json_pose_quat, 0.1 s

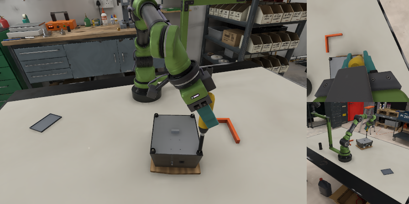R 527 73 231, 11 49 -86, 98 -21 0, 35. Camera 825 -128 505, -82 16 -56, 22 97 -4
{"arm": {"position": [0.527, 0.073, 0.231], "rotation": [0.164, -0.750, -0.607, -0.203], "gripper": 0.035}}

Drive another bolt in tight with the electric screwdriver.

{"arm": {"position": [0.527, 0.072, 0.232], "rotation": [0.162, -0.750, -0.607, -0.204], "gripper": 0.000}}
